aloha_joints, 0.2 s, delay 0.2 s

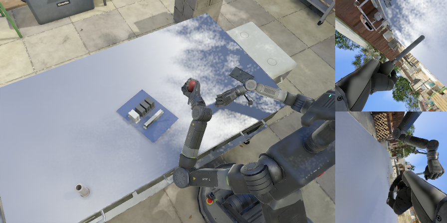R joints 43 33 -52 88 108 -46 -111, 508 -20 50, 52 53 -68, -43 84 32, 0, tips 18 40 106, 19 52 108, 7 45 63, -10 43 56, -22 42 51. L joints 38 33 -24 121 18 -57 -64, 589 199 290, 93 35 -10, -33 93 13, 0, tips 35 -62 104, 20 -35 71, 5 -34 71, -9 -30 68, -21 -28 66. Torso joints 256. Base. Camera 28 654 1244, 41 -28 -87, -50 -86 4
[0.669, 0.583, -0.421, 2.118, 0.321, -0.992, -1.109, 0.00, 0.035, -0.062, 0.104, 0.020, -0.035, 0.071, 0.005, -0.034, 0.071, -0.009, -0.030, 0.068, -0.021, -0.028, 0.066, 0.754, 0.580, -0.903, 1.537, 1.890, -0.798, -1.935, 0.00, 0.018, 0.040, 0.106, 0.019, 0.052, 0.108, 0.007, 0.045, 0.063, -0.010, 0.043, 0.056, -0.022, 0.042, 0.051, 0.256, 0.000, 0.000, 0.000]

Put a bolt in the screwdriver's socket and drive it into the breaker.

[0.623, 0.594, -0.402, 2.130, 0.357, -0.950, -1.091, 0.00, 0.034, -0.065, 0.102, 0.021, -0.043, 0.055, 0.005, -0.045, 0.055, -0.010, -0.040, 0.049, -0.022, -0.040, 0.047, 0.836, 0.413, -0.988, 1.443, 1.871, -1.021, -2.263, 0.00, 0.018, 0.043, 0.104, 0.020, 0.048, 0.105, 0.007, 0.045, 0.063, -0.010, 0.043, 0.056, -0.021, 0.041, 0.052, 0.256, 0.000, 0.000, 0.000]
